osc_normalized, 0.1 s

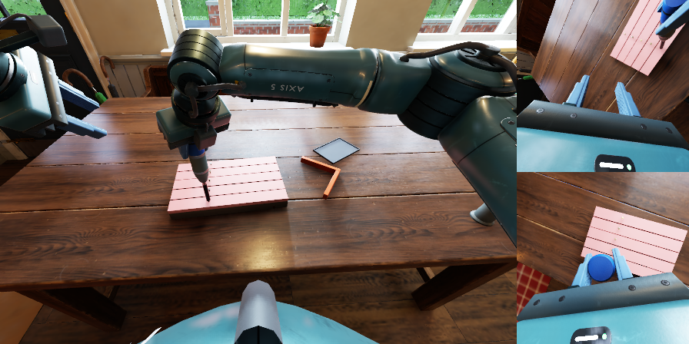R 468 136 199, 39 30 -87, 61 -80 0, 35. L 452 298 278, 63 -11 -77, -74 -38 -56, 48. Base. Head 0 42. Camera 113 0 452, 74 0 -67, 0 -100 0

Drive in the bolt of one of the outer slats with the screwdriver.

[0.000, 0.000, 0.000, 0.000, 0.000, 0.000, 0.63, 0.000, 0.000, 0.000, 0.000, 0.000, 0.000, 0.12, 0.000, 0.000, 0.000, 0.000, 0.000]
